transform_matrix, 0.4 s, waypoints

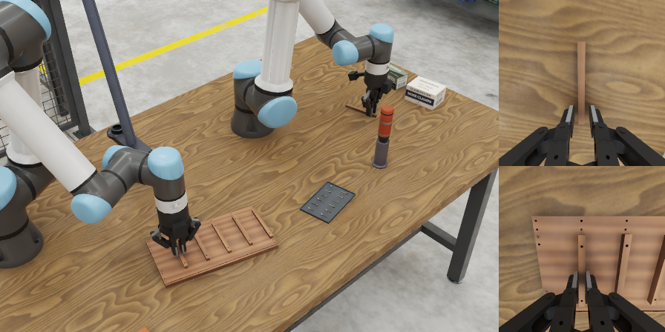R 386 -111 42, 0 0 -100, 27 96 0, 8. L 286 758 30, -1 0 -100, -21 98 0, 22. Camera 1312 -627 1140, -60 49 -63, 65 76 -2
right matrix: -0.963 0.270 0.004 0.386 0.270 0.963 0.003 -0.111 -0.003 0.004 -1.000 0.042; gripper: 0.008
left matrix: -0.978 -0.210 -0.013 0.286 -0.210 0.978 0.001 0.758 0.013 0.004 -1.000 0.030; gripper: 0.022

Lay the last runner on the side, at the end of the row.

right matrix: -0.963 0.270 0.002 0.386 0.270 0.963 0.004 -0.111 -0.001 0.004 -1.000 0.039; gripper: 0.000
left matrix: -0.978 -0.210 -0.012 0.287 -0.210 0.978 0.003 0.758 0.011 0.006 -1.000 0.028
